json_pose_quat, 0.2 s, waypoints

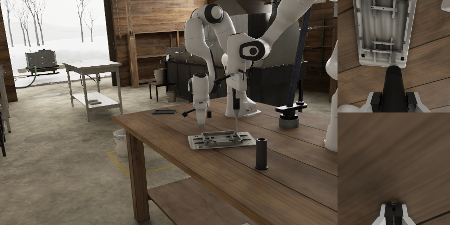R 372 -265 14, 0 -1 -100, -57 -82 0, 2. L 331 -17 214, 3 -1 -100, -34 -94 0, 32. Camera 1281 1202 523, -42 -87 -24, -89 45 -6
{"right": {"position": [0.372, -0.265, 0.014], "rotation": [0.003, 0.954, -0.299, 0.001], "gripper": 0.002}, "left": {"position": [0.331, -0.017, 0.214], "rotation": [0.001, 0.985, -0.173, 0.013], "gripper": 0.032}}

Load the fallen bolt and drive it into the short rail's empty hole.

{"right": {"gripper": 0.000}, "left": {"position": [0.332, -0.017, 0.214], "rotation": [0.000, 0.985, -0.173, 0.014], "gripper": 0.000}}
